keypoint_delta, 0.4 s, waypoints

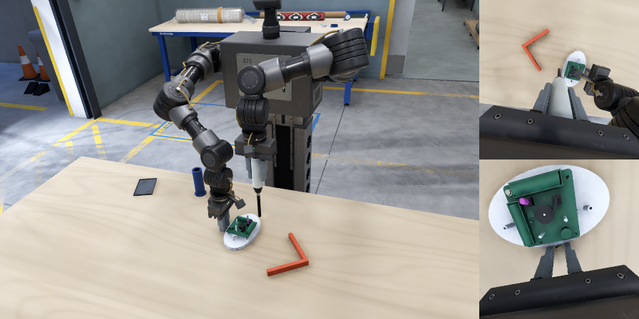R -117 852 956, 0 100 0, -43 0 -90, 22. L 7 600 885, 0 100 0, -90 0 44, 30. Base. Camera 865, -4 52 85, 100 7 0

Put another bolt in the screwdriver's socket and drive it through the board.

R500500500499501496503501505 L500499501510500494491500503 B500500500
